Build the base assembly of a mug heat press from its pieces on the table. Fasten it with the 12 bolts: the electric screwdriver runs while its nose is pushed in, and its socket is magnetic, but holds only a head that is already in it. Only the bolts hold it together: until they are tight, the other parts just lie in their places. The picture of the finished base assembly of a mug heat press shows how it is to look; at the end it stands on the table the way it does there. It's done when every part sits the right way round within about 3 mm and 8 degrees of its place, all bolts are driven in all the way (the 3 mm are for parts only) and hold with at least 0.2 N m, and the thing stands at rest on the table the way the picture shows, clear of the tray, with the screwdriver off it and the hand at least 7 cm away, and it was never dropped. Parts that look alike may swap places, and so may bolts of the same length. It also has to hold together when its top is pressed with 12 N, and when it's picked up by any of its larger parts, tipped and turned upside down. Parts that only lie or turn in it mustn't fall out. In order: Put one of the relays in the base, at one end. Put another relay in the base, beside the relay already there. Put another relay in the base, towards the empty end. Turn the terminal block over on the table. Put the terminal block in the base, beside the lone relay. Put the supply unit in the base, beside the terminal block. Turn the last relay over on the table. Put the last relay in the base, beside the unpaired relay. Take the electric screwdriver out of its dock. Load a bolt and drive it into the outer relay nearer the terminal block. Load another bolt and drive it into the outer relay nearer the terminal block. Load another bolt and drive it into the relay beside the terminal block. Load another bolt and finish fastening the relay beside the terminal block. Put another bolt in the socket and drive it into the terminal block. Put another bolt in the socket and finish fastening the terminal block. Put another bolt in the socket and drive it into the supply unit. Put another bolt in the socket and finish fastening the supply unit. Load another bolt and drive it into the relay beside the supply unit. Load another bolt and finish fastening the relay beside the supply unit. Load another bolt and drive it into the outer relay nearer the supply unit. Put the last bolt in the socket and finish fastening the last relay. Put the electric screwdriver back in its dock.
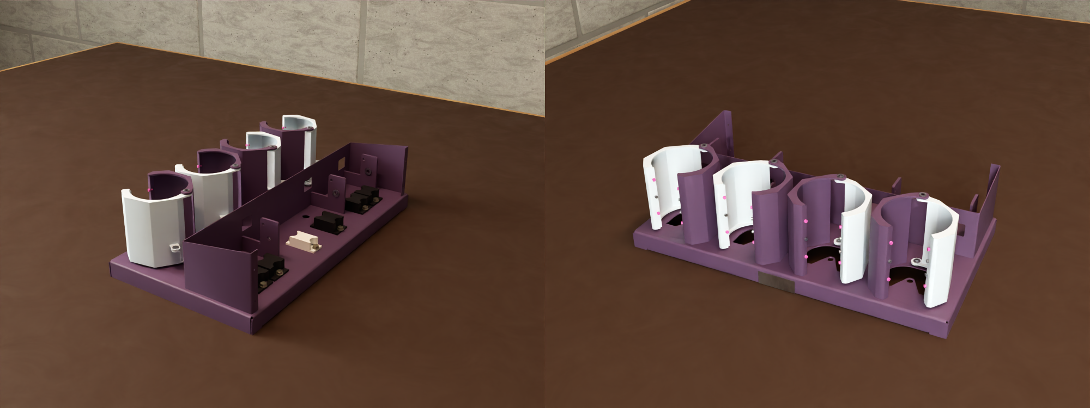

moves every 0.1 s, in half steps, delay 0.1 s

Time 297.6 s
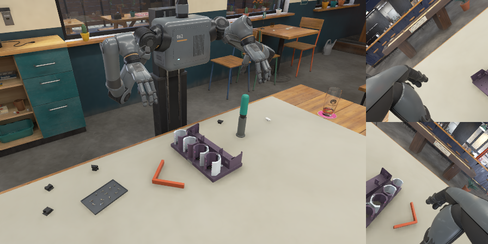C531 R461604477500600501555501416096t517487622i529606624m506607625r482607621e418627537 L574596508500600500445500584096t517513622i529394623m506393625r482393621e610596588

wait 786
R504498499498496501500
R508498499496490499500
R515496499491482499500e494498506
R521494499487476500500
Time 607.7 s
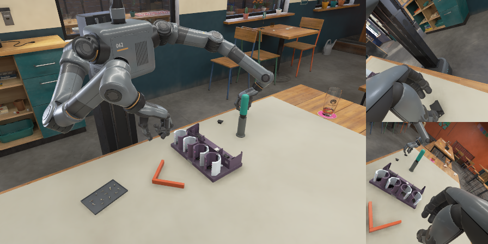C531 R476608413500600500588500548023t517527623i525566625m506566625r487540567e390605437 L588671576501600500600499501035t517479624i526428625m506428624r487459567e540578594

hold
L500500500
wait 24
L500504500
L502510499e503506484
L502520499
L504528499500500500500
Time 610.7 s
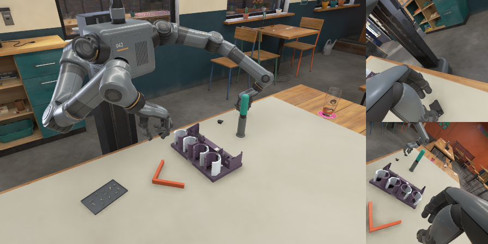C531 R476608413500600500588500548023t517527623i525566625m506566625r487540567e390605437 L587672576500600500600500501035t517479624i526428625m506428624r487459567e540579592

L502530499
L502524499
L500516500
L500508500
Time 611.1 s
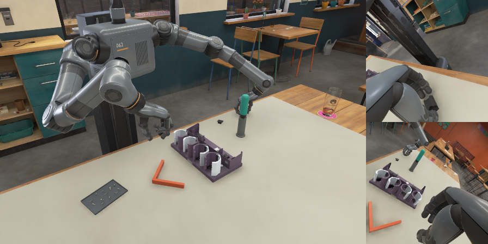C531 R476608413500600500588500548023t517527623i525566625m506566625r487540567e390605437 L588678576500600500600500501035t517479624i526428625m506428624r487459567e539585586

L500510500t500499500i500501500m500501500
Lt500494500i500502500m500502500r500500499
Lt501492499i500503500m500503500r500500497
hold
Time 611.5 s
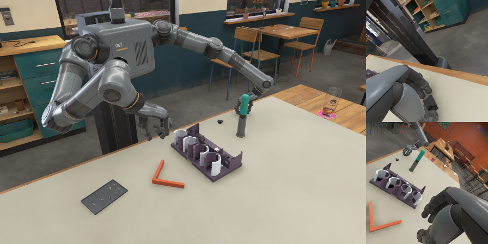C531 R475608413501600500588499548023t517527623i525566625m506566625r487540567e390605437 L588678576501600500600499502034t517479624i526428625m506428624r487459567e539585585

Lt501492498i500504499m500502499r500500497
Li500505499m500502499r500500497
Lt500497500r500500497
Lr500500497
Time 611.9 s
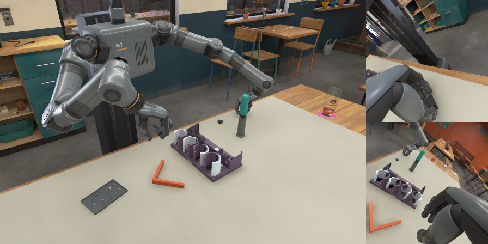C531 R475608413500600500588499548023t517527623i525566625m506566625r487540567e390605437 L588678576500600501600500502024t518471622i526429624m506431624r487459563e539586585

Lr500500497
Lm500501500r500499498
Lt500499500i500505500r500499498
Lr500499499
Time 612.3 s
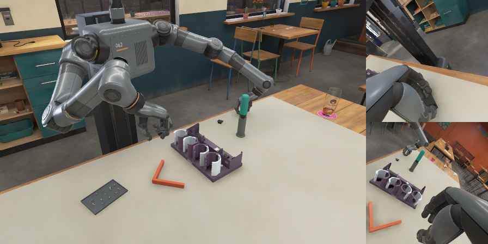C531 R475608413500600500588499548023t517527623i525566625m506566625r487540567e390605437 L588678576500600500600500502022t518470623i526429624m506433624r487459559e539586585

Lt500498500m500501500r500499499
hold
Li500505499m500502500
hold
Lt500498499
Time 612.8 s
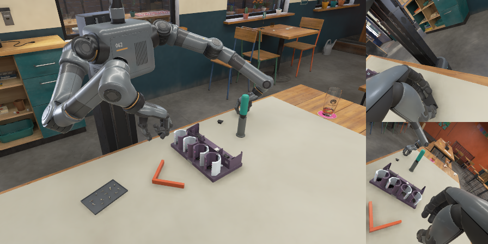C531 R475608413500600500588499548023t517527623i525566625m506566625r487540567e390605437 L588678576500600501600500502021t518469623i526430624m506433624r487458558e539586585

hold
Li500503500
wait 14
Lt500498500
hold
hold
hold
Lt500498500i500503500m500502500
hold
Lt500497499m500503499
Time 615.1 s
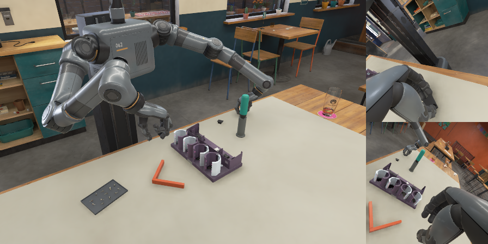C531 R475608413500600500588499548023t517527623i525566625m506566625r487540567e390605437 L588678576500600500600500502019t518469623i525432624m506433624r487458558e539586585

L503508501i500504499
hold
L502506499
L502504499
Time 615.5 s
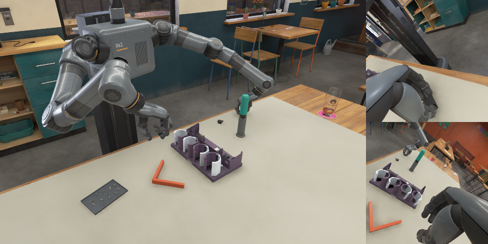C531 R475608413500600500588500548023t517527623i525566625m506566625r487540567e390605437 L588678576500600500600500502019t518469623i525433624m506433624r487458558e539586585

L502502499
L502500499
L503494501
L501486502
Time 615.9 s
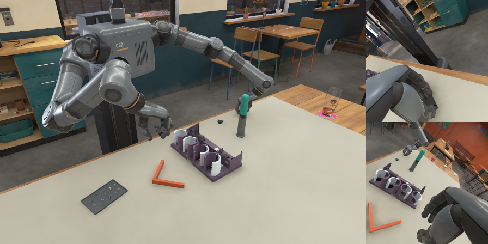C531 R476608413500600500588500548023t517527623i525566625m506566625r487540567e390605437 L588678576500600500600500501019t518469623i525434624m506434624r487458558e539585586

L500478500500496500500t500496500i500502500
L500468500500490500500
L500460500500484500500
L499452498500478500500t501495499m500503500
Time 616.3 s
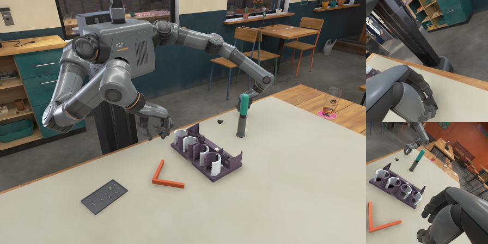C531 R476608413500600500588500548023t517527623i525566625m506566625r487540567e390605437 L588672576501600500600499506019t517469623i525434624m506434624r487458558e540581590

L501448497498474501500i500503500e501458534
L501446497498472501500
L501444496500470500500t501495499i500504499m500504499
L502444495500470500500t501494499
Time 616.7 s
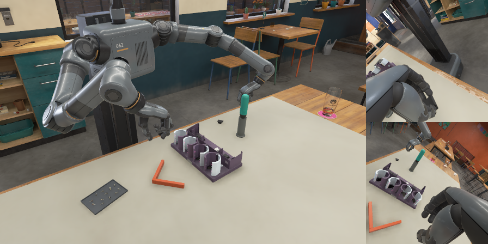C531 R476608413500600500588500548023t517527623i525566625m506566625r487540567e390605437 L588661575501600500597499526018t518469623i525434625m506434625r487458558e540572598

L504442492499468503500
L504440488499466503500
L505438483500464500500
L507438477500464500500
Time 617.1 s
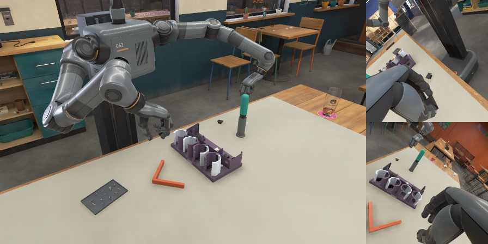C531 R476608413500600500588500548023t517527623i525566625m506566625r487540567e390605437 L590646572501600501585499552018t518469624i525434625m506434625r487458558e537562607

L510440469498462501500
L514444461498462501500
L516450454500462500500e496472506
L516458448500460500500
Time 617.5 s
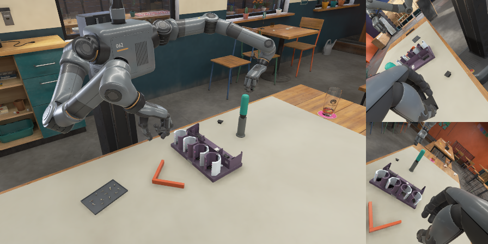C531 R476608413500600500588500548023t517527623i525566625m506566625r487540567e390605437 L592634564500600500567500574018t518469624i525434625m506434625r487458558e535556611

L516466443500460500500
L515472440498464501500
L515478440497464499500
L513484440499466498500
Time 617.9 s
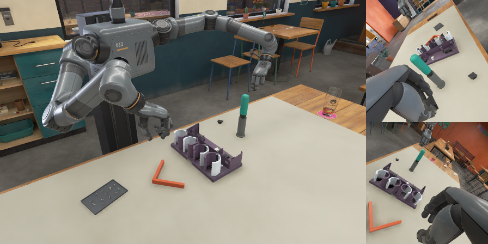C531 R476608413500600500588500548023t517527623i525566625m506566625r487540567e390605437 L595628553500600500546500589018t518469624i525434625m506434625r487458558e535554610

L510486444500468500500
L506488445500468500500
L504490446499470498500
L501492449499472498500
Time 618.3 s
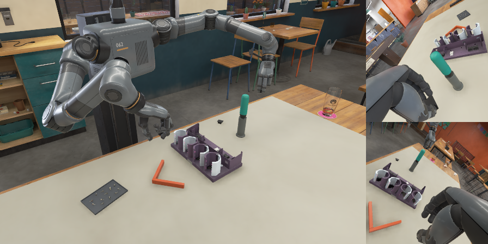C531 R476608413500600500588500548023t517527623i525566625m506566625r487540567e390605437 L598625539500600501520499598018t518469624i525434625m506434625r487458558e536552609

L499494454497474499500
L498494456498476501500e500488494
L496494459500478500500
L494494460499480498500
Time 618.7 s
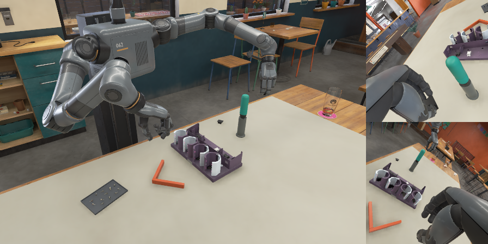C531 R476608413500600500588500548023t517527623i525566625m506566625r487540567e390606437 L597624529500600500501500600018t518469624i525434625m506434625r487458558e536551608

L491496463499480498500
L488496466500480500500
L488496470500482500500
L488496472500482500500
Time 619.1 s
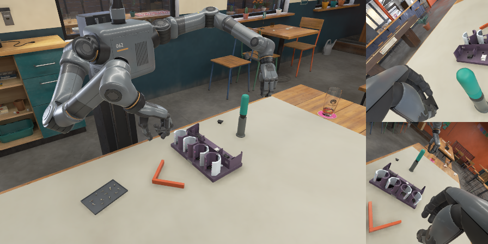C531 R476608413500600500588500548023t517527623i525566625m506566625r487540567e390605437 L595623522500600500488500599018t518469624i525434625m506434625r487458558e536550608

L488496472500484500500
L486496473499484498500
L484498474499484498500
L485498476500484500500
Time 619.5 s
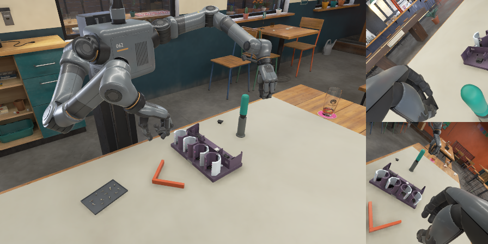C531 R476608413500600500588500548023t517527623i525566625m506566625r487540567e390605437 L592622516500600500476500597017t518469624i525434625m506435625r487458558e536548607

L484500478500484500500
L482498479500486500500
L480498479500486500500
L479498478499484498500
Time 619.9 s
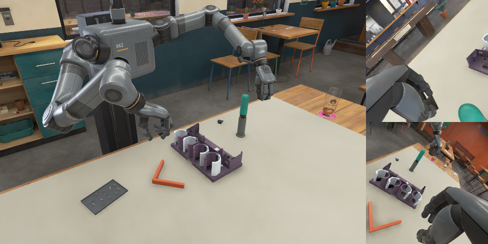C531 R476608413500600500588500548023t517527623i525566625m506566625r487540567e390605437 L589622511500600500465500594017t518469624i525434625m506435625r487458558e536548607

L478498478499484498500
L476498479498482501500e501494496
L474498479498482501500
L472498480500482500500
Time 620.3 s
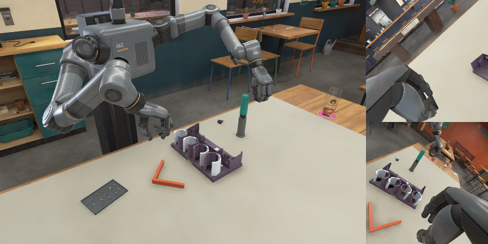C531 R476608413500600500588500548023t517527623i525566625m506566625r487540567e390606437 L583621506501600500452501588017t518469624i525434625m506435625r487458558e536547606

L471500483500480500500
L469498483500480500500
L467500484500480500500t501494498
L466500482500480500500
